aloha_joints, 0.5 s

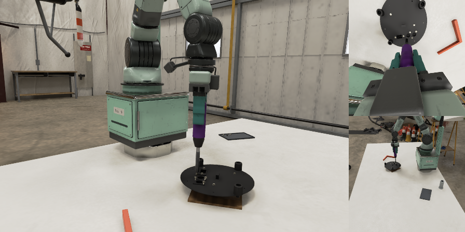R joints 20 25 12 129 -11 27 -36, 357 -90 961, 0 -1 -100, 61 -80 1, 33. Camera 806 -572 1091, -74 65 -19, 66 75 2
[0.346, 0.432, 0.211, 2.257, -0.200, 0.467, -0.626, 0.36]

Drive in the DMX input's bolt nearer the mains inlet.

[0.343, 0.446, 0.205, 2.258, -0.206, 0.453, -0.622, 0.00]
